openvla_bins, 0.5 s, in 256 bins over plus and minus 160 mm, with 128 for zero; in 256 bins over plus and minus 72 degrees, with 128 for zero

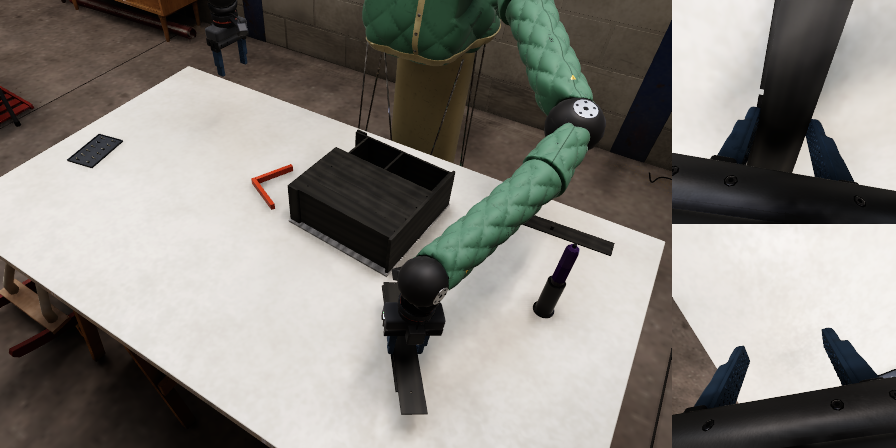R -291 -446 1441, 1 70 71, -61 56 -56, 76. L 140 248 1039, -5 71 70, 100 1 7, 49. Base. Camera 1758, 0 -70 -71

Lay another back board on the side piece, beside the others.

128 128 128 128 128 128 176 126 64 137 125 153 154 91 128 128 128
